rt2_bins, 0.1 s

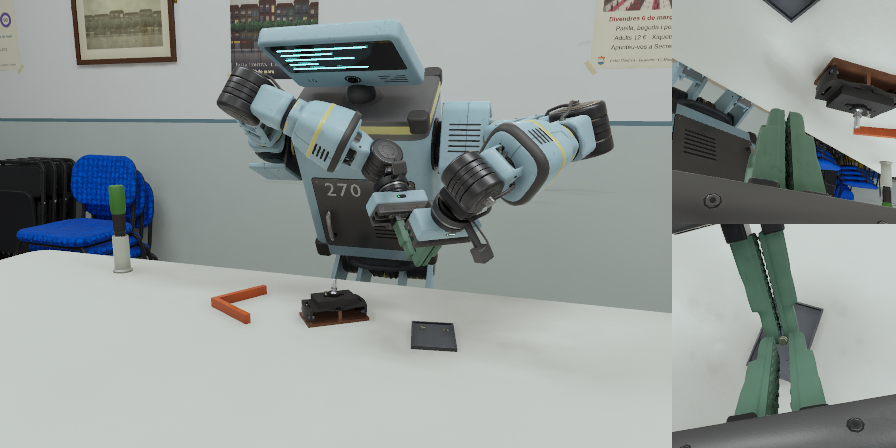R 449 194 147, 52 44 -73, 65 -76 0, 9. L 469 209 141, -52 -43 -74, 64 -77 0, 2. Base. Camera 1408 363 397, -93 -31 -20, -32 95 0

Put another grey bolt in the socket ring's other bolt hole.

0 128 128 128 128 128 128 240 128 128 128 128 128 128 247 128 128 128
